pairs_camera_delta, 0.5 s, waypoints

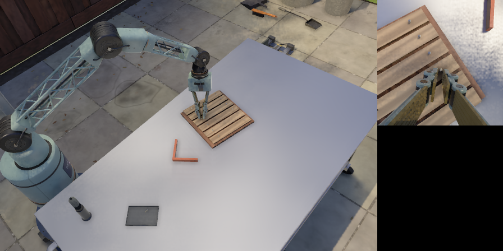R 72 -65 1787, 6 83 56, -99 -2 14, 12. Base. Camera 1404, -10 -62 -78

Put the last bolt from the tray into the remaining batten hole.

position x=-62 y=+90 z=-88 rotation rx=+7.5 ry=-30.1 rz=-6.6 grip=+10 | base forward=+0 left=+0 turn_left=+0.0
